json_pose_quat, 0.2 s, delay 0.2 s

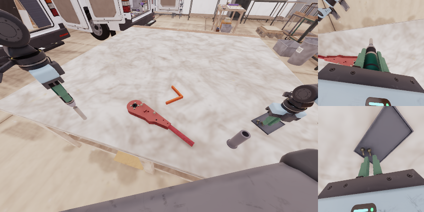R 394 -629 41, 0 0 -100, -41 -91 0, 12. L 541 279 247, 0 0 -100, 74 68 0, 30. Base. Head -10 49. Camera 201 -14 519, 64 -11 -76, -17 -98 0
{"right": {"position": [0.394, -0.629, 0.041], "rotation": [0.001, -0.977, 0.211, -0.001], "gripper": 0.012}, "left": {"position": [0.541, 0.279, 0.247], "rotation": [0.002, -0.403, -0.915, 0.000], "gripper": 0.030}, "base": [0.000, 0.000, 0.000], "head": [-0.176, 0.857]}

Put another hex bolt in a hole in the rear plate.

{"right": {"position": [0.394, -0.628, 0.039], "rotation": [0.001, -0.977, 0.213, -0.003]}, "left": {"position": [0.541, 0.279, 0.248], "gripper": 0.000}}
